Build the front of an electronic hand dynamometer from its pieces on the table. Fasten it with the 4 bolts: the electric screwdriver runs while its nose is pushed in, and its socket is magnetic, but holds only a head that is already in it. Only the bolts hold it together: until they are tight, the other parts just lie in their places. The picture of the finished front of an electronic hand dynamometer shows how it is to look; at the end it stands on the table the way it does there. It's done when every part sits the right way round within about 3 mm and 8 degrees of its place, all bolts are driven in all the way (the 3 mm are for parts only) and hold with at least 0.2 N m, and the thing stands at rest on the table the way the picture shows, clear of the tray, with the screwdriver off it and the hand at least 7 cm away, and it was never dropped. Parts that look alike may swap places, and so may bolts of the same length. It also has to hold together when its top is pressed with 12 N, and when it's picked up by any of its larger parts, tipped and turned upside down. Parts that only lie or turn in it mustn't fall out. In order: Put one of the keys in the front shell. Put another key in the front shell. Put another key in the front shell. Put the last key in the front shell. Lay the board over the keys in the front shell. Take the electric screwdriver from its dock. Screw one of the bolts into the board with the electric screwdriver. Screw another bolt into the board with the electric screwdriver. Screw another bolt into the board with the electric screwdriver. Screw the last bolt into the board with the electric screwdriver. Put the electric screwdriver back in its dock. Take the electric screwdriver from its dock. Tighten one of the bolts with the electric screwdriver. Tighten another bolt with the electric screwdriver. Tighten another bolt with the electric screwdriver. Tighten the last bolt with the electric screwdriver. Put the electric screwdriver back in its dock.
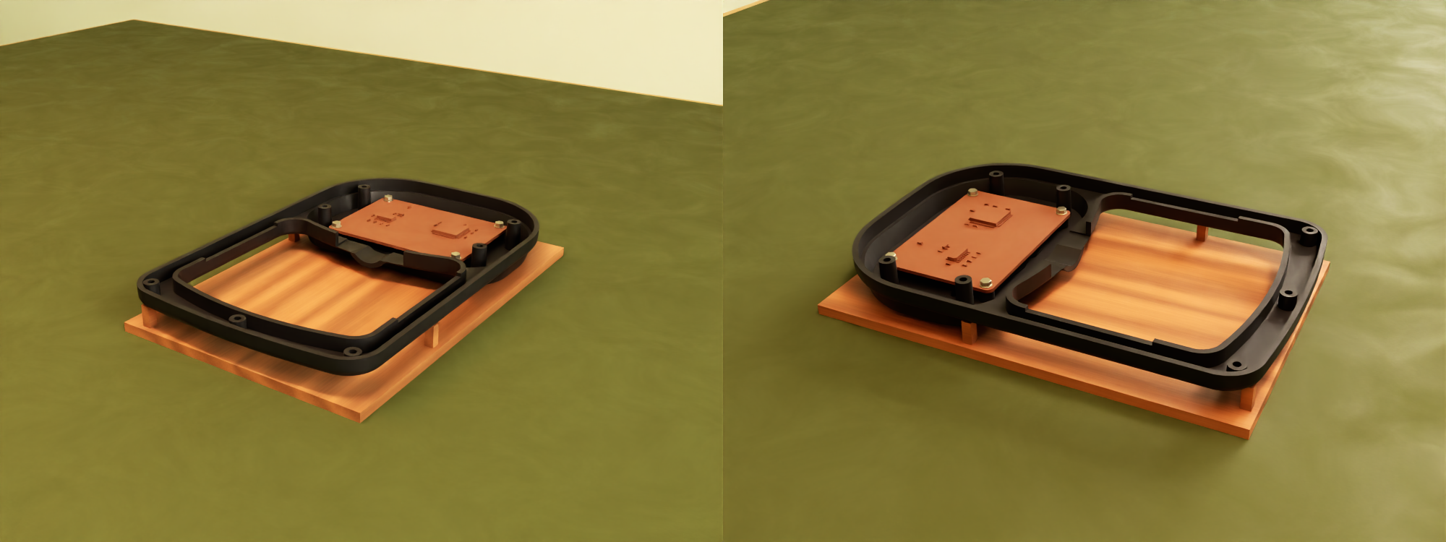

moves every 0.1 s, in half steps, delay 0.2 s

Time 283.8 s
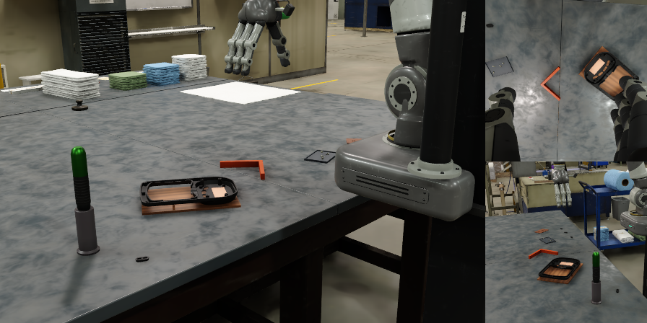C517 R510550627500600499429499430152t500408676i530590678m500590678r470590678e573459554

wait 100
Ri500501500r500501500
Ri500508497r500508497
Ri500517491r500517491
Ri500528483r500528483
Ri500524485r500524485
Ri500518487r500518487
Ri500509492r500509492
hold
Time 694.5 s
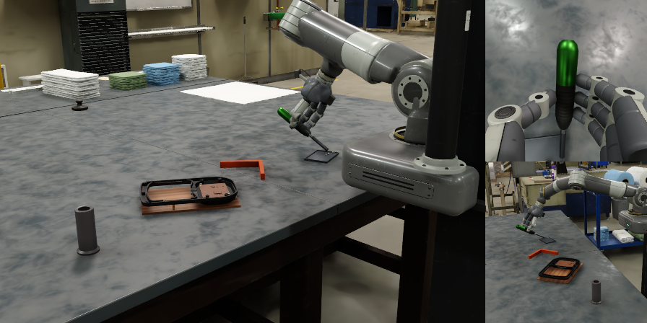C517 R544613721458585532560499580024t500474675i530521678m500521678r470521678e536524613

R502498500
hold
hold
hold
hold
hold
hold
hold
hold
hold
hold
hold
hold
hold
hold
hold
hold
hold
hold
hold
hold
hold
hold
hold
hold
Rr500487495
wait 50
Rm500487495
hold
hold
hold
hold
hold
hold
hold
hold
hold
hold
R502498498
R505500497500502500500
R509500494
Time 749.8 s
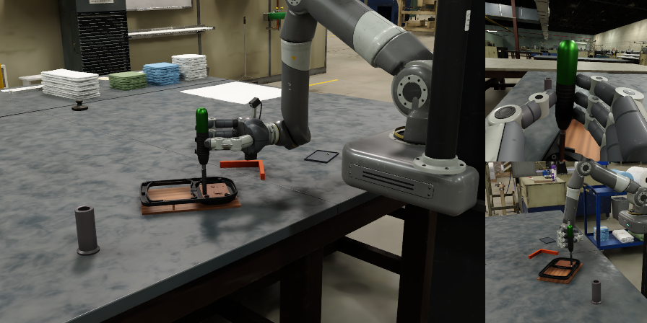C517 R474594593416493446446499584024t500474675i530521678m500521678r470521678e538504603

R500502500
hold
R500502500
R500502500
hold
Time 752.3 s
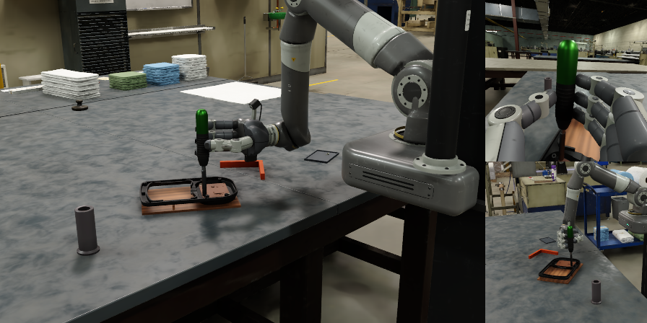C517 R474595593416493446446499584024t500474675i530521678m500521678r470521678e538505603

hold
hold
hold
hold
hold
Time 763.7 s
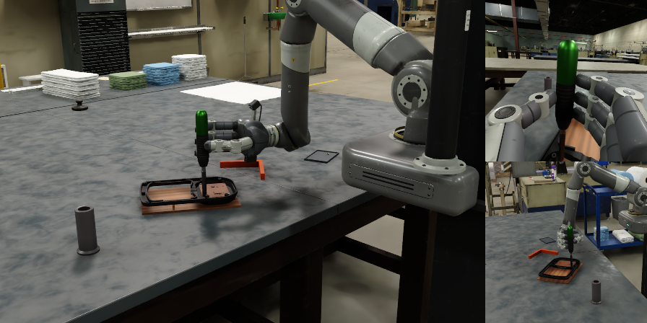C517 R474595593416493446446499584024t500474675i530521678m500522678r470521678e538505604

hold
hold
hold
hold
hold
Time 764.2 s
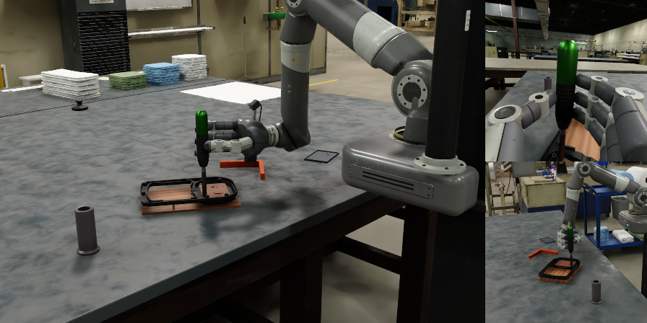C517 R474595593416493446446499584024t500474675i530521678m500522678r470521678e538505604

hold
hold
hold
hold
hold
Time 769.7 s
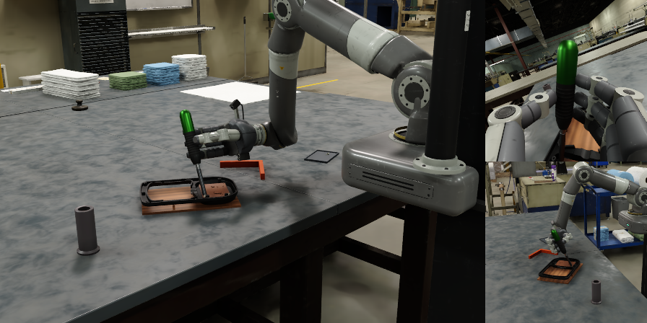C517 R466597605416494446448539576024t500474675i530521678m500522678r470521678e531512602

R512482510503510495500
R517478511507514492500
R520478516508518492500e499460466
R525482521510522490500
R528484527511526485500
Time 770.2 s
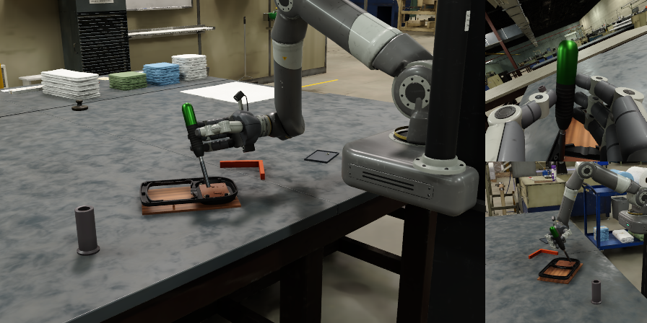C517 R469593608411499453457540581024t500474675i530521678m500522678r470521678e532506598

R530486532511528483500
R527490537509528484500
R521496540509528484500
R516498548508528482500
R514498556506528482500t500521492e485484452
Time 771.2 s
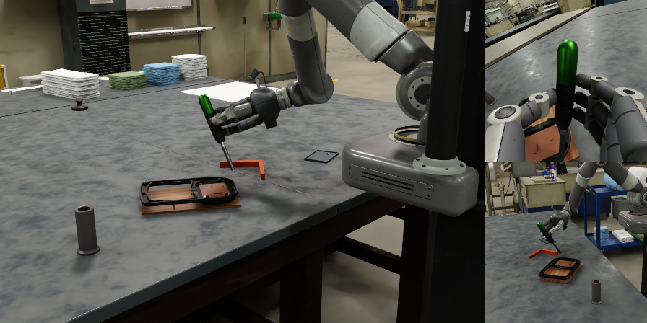C517 R480591634406534505516530594024t500474675i530521678m500521678r470521678e528490574

R518506555500528480500
R524506552500530480500e483502459
R527506547500530480500
R529508541498528480500
R537510537498528480500
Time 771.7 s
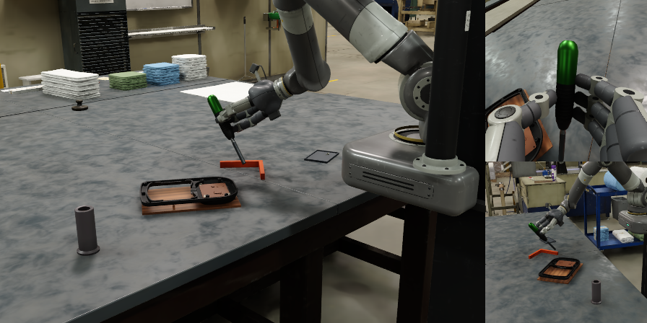C517 R486593650419551528545525586024t500474675i530521678m500521678r470521678e525488564

R541512536496528480500
R544512533494528481500
R546512533494526481500
R548514534492526481500
R549514538490526482500
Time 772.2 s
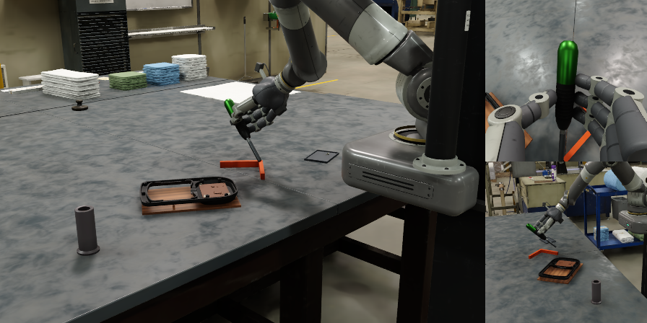C517 R499597662441567545572517568024t500474675i530521678m500521678r470521678e522489556

R549514545490526482500e487518507
R547512549488526484500
R548512551489526486500
R551512554489528486500
R553512554489528488500
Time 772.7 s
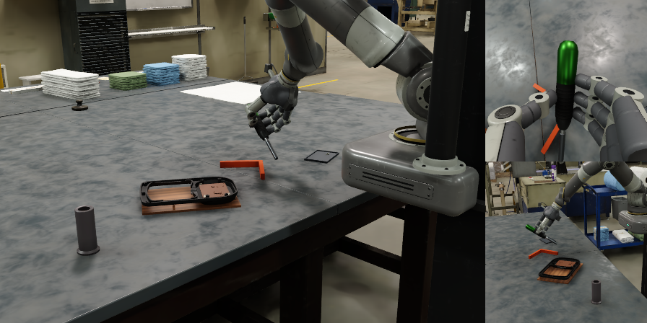C517 R512601673462579549587512548024t500474675i530521678m500521678r470521678e520492558

R554510552492528492500
R560506550494528493500e484536532
R563502546497530495500
R562500542497530497500
R564496539500530498500
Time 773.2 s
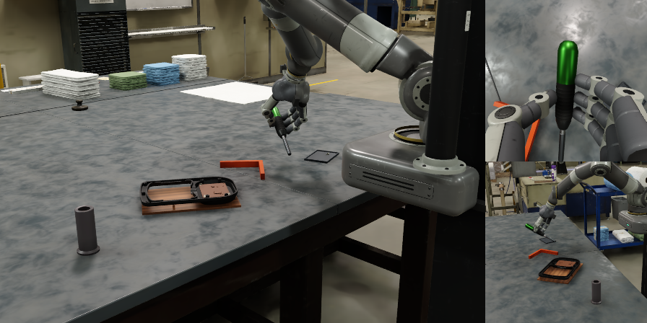C517 R530605689484586549598507519024t500474675i530521678m500521678r470521678e516501569

R565494535502530498500
R564492533503532497500
R563492533503532497500e486540519
R564496531502530498500
R561500528501530496500
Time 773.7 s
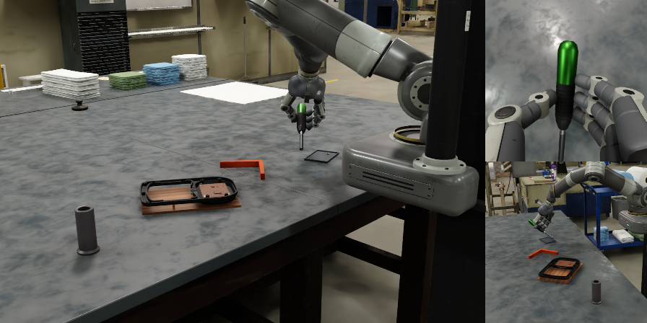C517 R547604698499585552600505492024t500474675i530521678m500521678r470521678e515507575

R561498526503532495500
R558498524503530497500
R560496524502530498500
R560496524501532496500
R558496522501532496500
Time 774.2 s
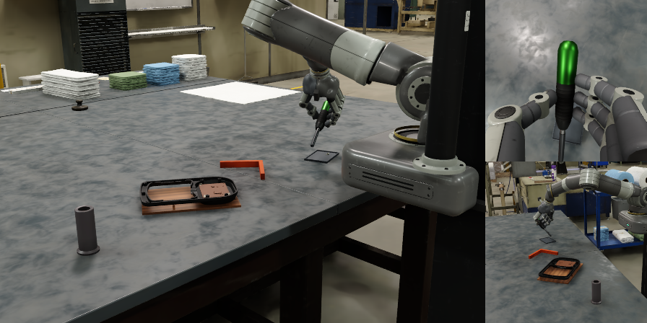C517 R564604705517585551593503464024t500474675i530521678m500521678r470521678e513519582

R556496523501530496500
R558498524501530496500e508552539
R556508523502530498500
R554514521502528498500
R551514518501526496500
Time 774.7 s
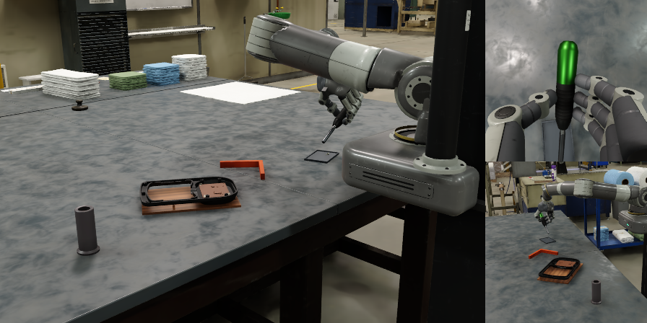C517 R581603712535583543578500437024t500474675i530521678m500521678r470521678e514532592

R543518511499524496500
R532524507500520498500
R524522507502514498500
R515518505502508498500
R507512503500504500500
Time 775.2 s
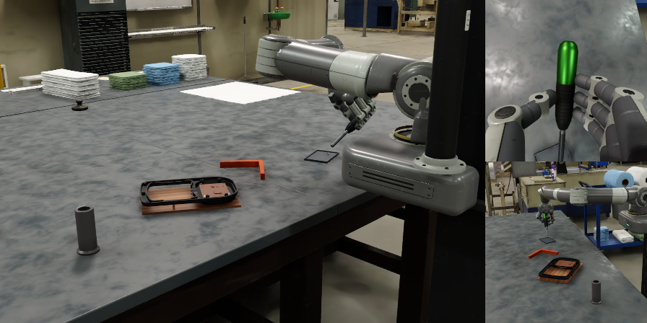C517 R594609715546583533561498421023t500474675i530521678m500521678r470521678e519543602

R502508500
R500504500
hold
hold
hold
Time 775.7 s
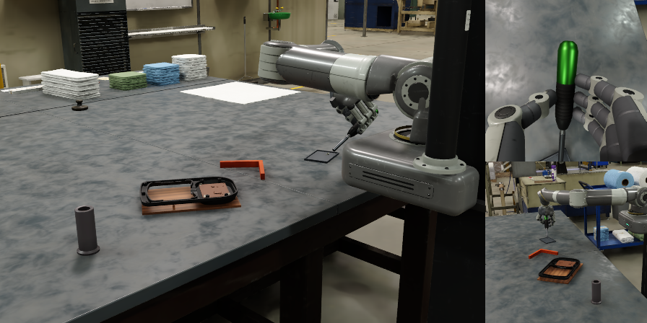C517 R595613716547582532559498419023t500474675i530521678m500521678r470521678e521547604

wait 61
R503496493
R505496487498500502500
R509498477495500507500
R514504472490500512500
R519512467486500519500
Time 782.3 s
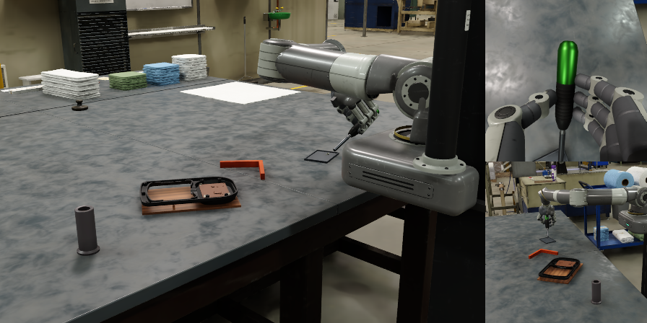C517 R596612714546583532559498420023t500474675i530521678m500521678r470521678e520546604

R523518464481500525500
R521520465479500527500e547456537
R519520467480500529500
R518520469479500527500
R520520471483500524500
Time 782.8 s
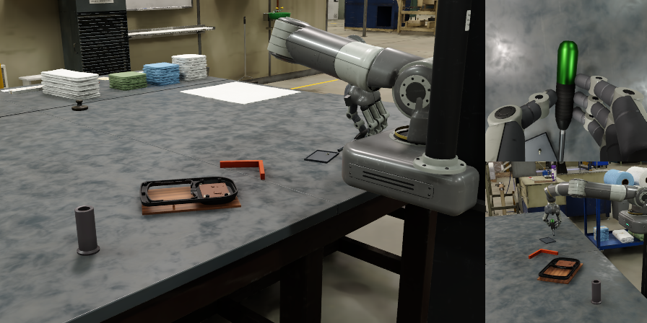C517 R601617704527595518560498420023t500474675i530521678m500521678r470521678e528534609

R516524478488500519500
R511524485490500512500
R505524493
R499524496498500502500
R498518498
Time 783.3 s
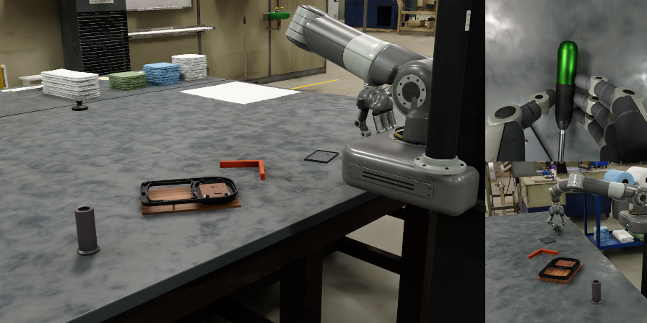C517 R604624698510599506560499420023t500474675i530521678m500521678r470521678e540528617

R502512500
R502508500
R500504500
hold
hold
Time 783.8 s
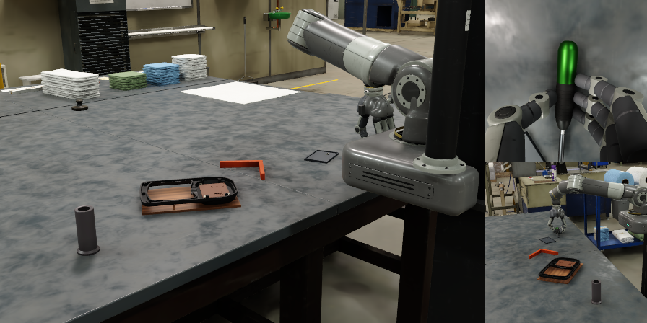C517 R604629698509599505560499420023t500474675i530521678m500521678r470521678e541530618

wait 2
R500500500
R500502500t500511496i500494498m500494498r500494498
Rt500500501i500499500m500499500r500499500
Rt500498500i500502500m500502500r500501500
Rt500497500i500503500m500503500r500503500
Rt500497499i500504500m500504500r500504500
Rt500495500i500508500m500508500r500508500
Rt500494500
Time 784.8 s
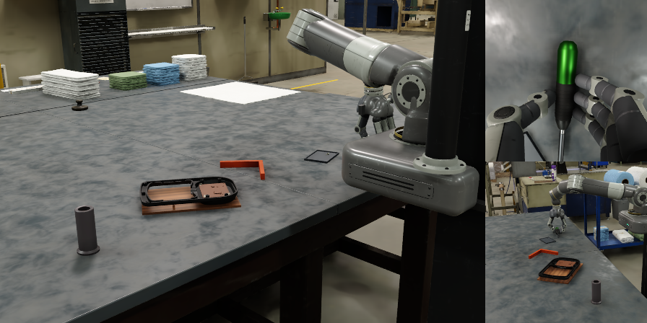C517 R604629698509599505560499420029t500471676i530523678m500523678r470523678e541531619

hold
Rt500499500m500502500
hold
R500502500498502502500
R500504500495502507500
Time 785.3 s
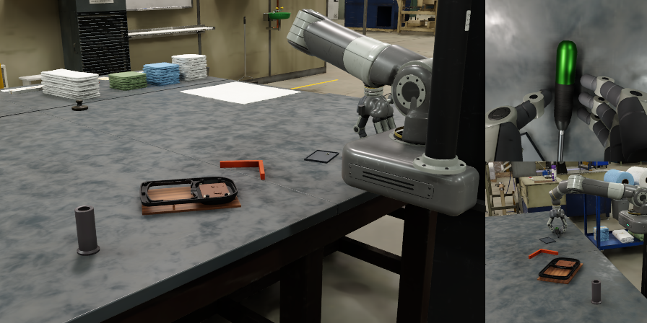C517 R604629698509599505560499420041t500466676i530530678m500530678r470530678e541531619

R502506502492502510500
R505504503492502510500
R502502502493500508500
R500500500497500505500
hold
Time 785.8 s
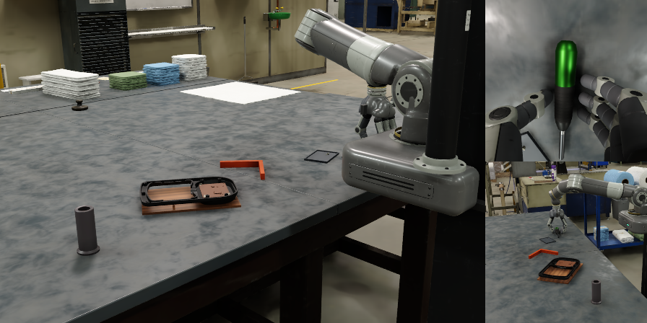C517 R605630698502600500559498419040t500467676i530530678m500530678r470531678e547531622

hold
Rt500505500i500496500m500495500r500495500
hold
Ri500496500
Rt500505500i500496500m500495500r500495500
Rt500499500i500496500m500495500r500495500
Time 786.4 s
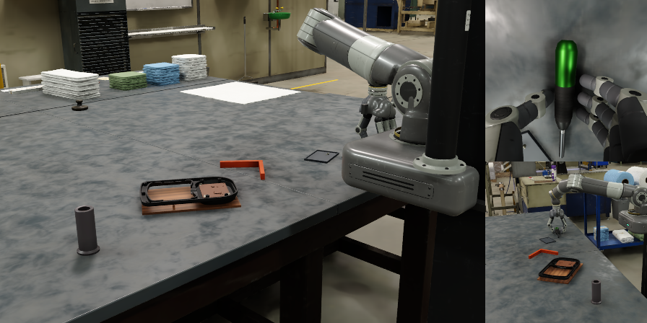C517 R604630698501600499559499419035t500470676i530528678m500527678r470528678e548530623

Rt500499500i500496500m500495500
Ri500496500m500495500r500495500
Ri500496500m500495500r500495500
Ri500496500m500501500r500501500
Ri500496500m500501500r500501500
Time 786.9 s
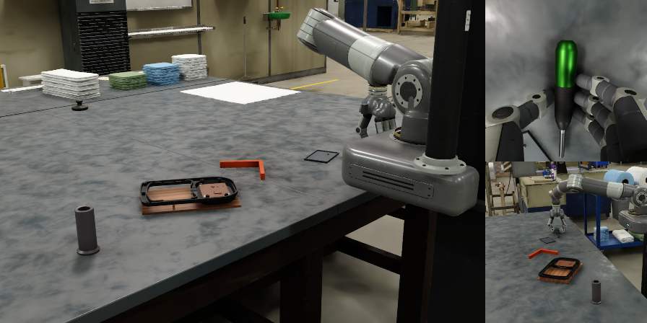C517 R604630698501600499559499419028t500470676i530522678m500521678r470521678e548530623

Rt500504499i500499500m500497499r500497499
Rt500513496i500494498m500491498r500492498
Rt500522492i500490496m500487496r500487496
Rt500524491i500488495m500487495r500487495
Ri500487495m500486495r500486495
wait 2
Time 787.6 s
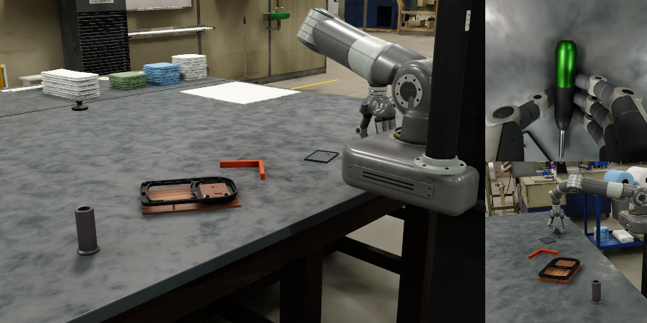C517 R605630698501600499559499419024t500472675i530520678m500520678r470520678e548530623

Ri500488496
hold
hold
hold
hold
hold
hold
hold
hold
hold
hold
Rt500522492
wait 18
Ri500487495
hold
hold
R500496500
R500492500
R502486500
R502480498
R500474498
R499470504503500497500
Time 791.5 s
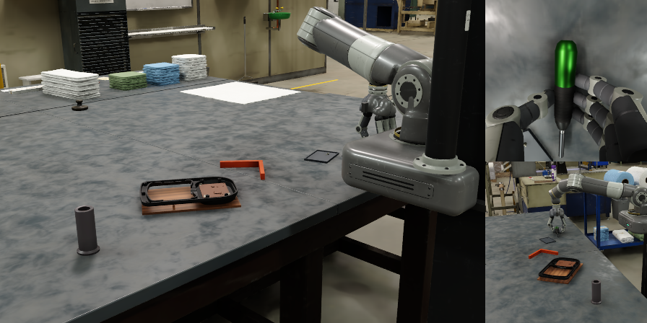C517 R605629698501600499559499419024t500472675i530520678m500520678r470520678e548530623

R496468509505500493500
R491466516508502488500
R487466523511502485500
R483470526514500479500e451520472
R480474531517500474500
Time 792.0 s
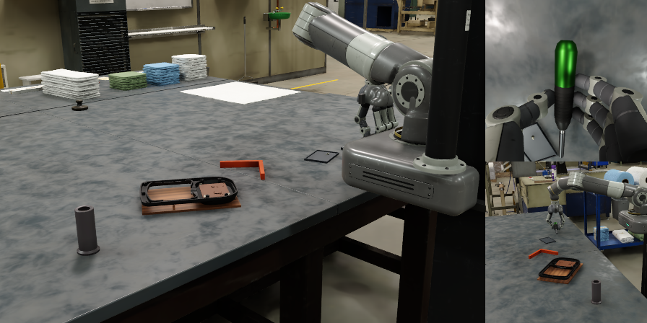C517 R603620702509599505558499419024t500472675i530520678m500520678r470520678e543527618

R476478532520502471500
R476480532522502471500
R475486528519502473500
R476492524516502478500
R481496518513500483500
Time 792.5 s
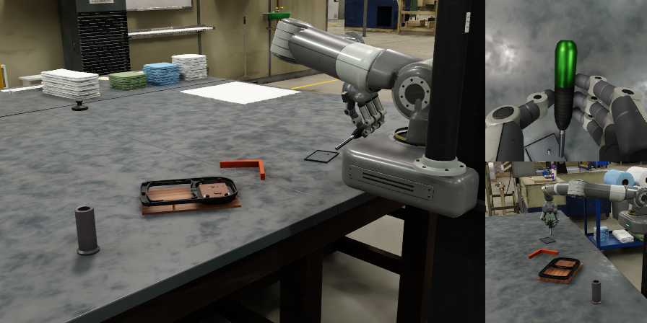C517 R598614710532593520557498418024t500472675i530520678m500520678r470520678e530535611

R486496511510500488500
R493498506
R498498502
hold
hold
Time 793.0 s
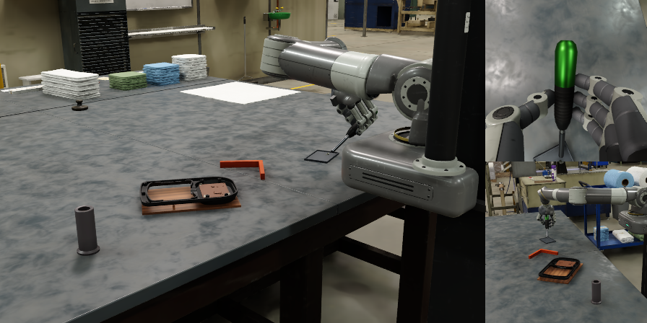C517 R595613714543586527556499417024t500472675i530520678m500519678r470520678e523544606

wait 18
Rt500521492
hold
hold
hold
hold
hold
hold
hold
hold
hold
hold
hold
Rm500486495
hold
hold
hold
hold
Rt500521493
hold
hold
hold
Rt500522492
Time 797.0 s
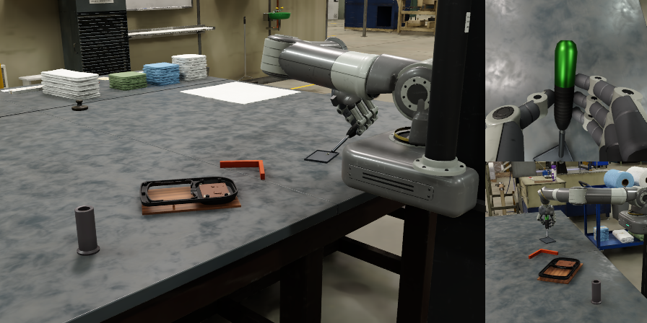C517 R595613714543586527556499417024t500472675i530519677m500519678r470519678e523544606

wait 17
R499498496
R497500495500502500500
R494502493500504500500
R494504489500504500500
R494504489500504500500
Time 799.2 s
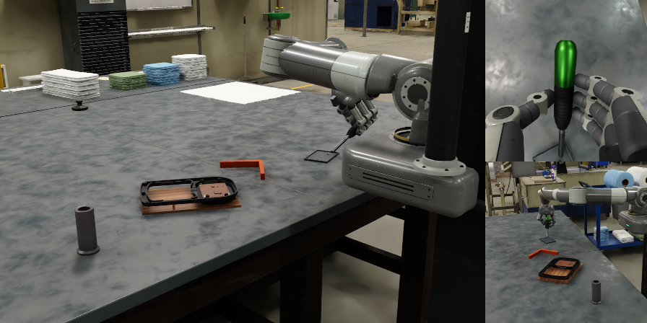C517 R595614713543586527556499417024t500472675i530519677m500519678r470519678e522544605

R492502492
R493502495
R493502495
R493500495500502500500r500488496
R491500496
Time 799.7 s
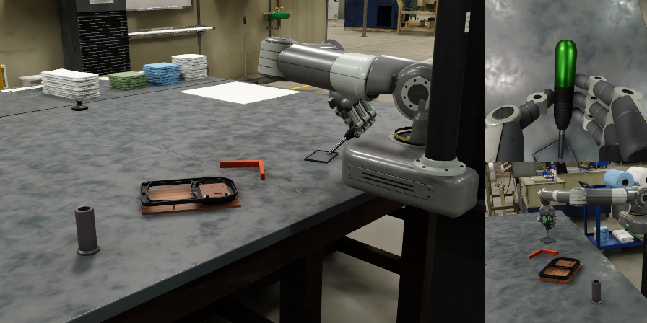C517 R593615711543586526553499415024t500472675i530519677m500519678r470519678e521545604

R491500496
R491500496
R491498498
R489498496
R487498495
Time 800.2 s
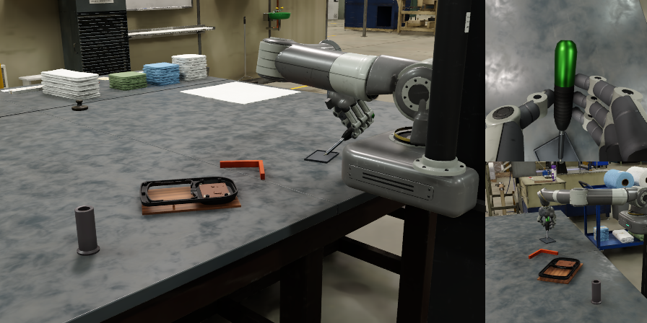C517 R591615710543587525553499415024t500472675i530519677m500519678r470519678e520545603

R486498493
R488500492
R489500494
R487498495
R486498493
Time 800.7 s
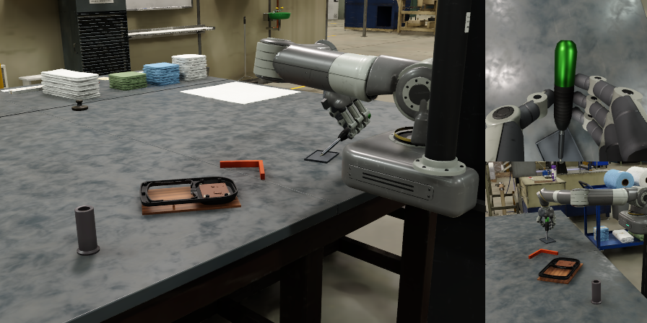C517 R587615709543586525553499415024t500472675i530519677m500519678r470519678e518545600

R486498491
R486498493
R486498493
R486500493e492510490
R486500491
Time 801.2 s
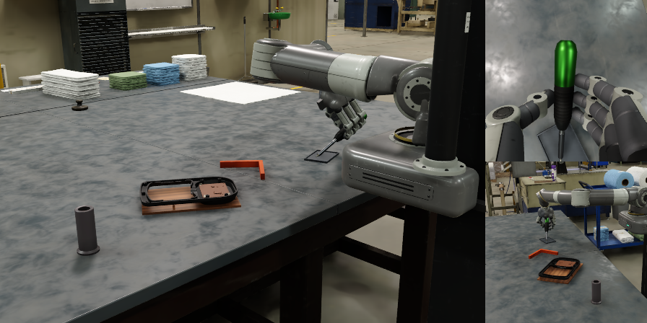C517 R584615707543586525553499415024t500472675i530519677m500519678r470519678e516545598

R486500491
R486498493
R486498493
R486498493
R486498493
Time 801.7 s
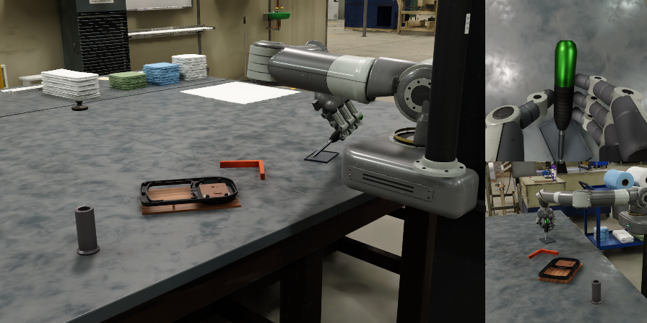C517 R580615705543587525553499415024t500472675i530519677m500519678r470519678e514546595

R489498494
R491500496
R495500497
hold
hold
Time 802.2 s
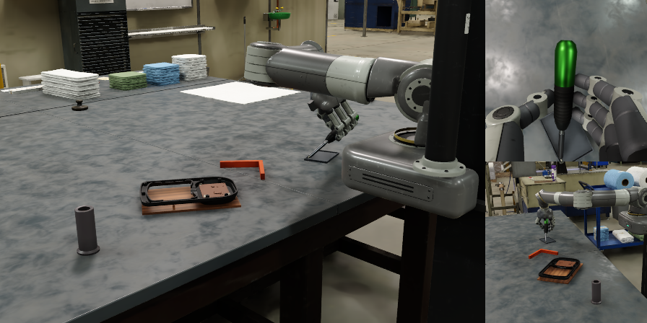C517 R576615703543586525553499415024t500472675i530519677m500519678r470519678e512547593

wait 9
R500498498
hold
R498498498500498500500
R494498501500494500500
R492498502500492498500
